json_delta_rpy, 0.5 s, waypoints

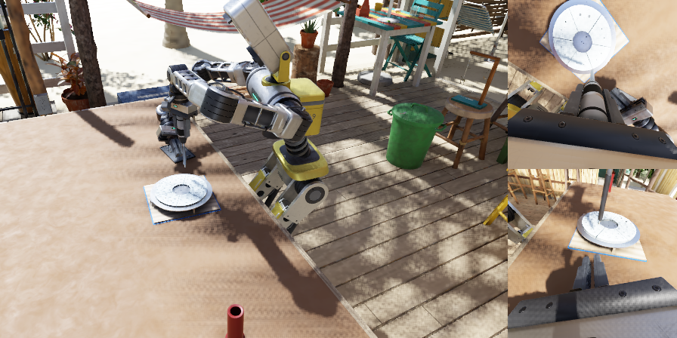R 393 -93 70, -16 90 -42, 90 30 31, 7. L 383 23 223, 0 0 -100, 62 -79 0, 33. Base. Camera 498 1232 873, -25 -79 -55, -96 28 4

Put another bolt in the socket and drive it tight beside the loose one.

{"right": {"position": {"x": 20.3, "y": -64.1, "z": -10.1}, "rotation": {"roll": -32.8, "pitch": -23.9, "yaw": 32.2}, "grip": 0.08}, "left": {"position": {"x": 17.8, "y": 99.3, "z": -10.7}, "rotation": {"roll": 0.1, "pitch": 0.1, "yaw": 0.0}, "grip": 0.21}, "base": {"forward": -0.1, "left": 0.0, "turn_left": 0.0}}
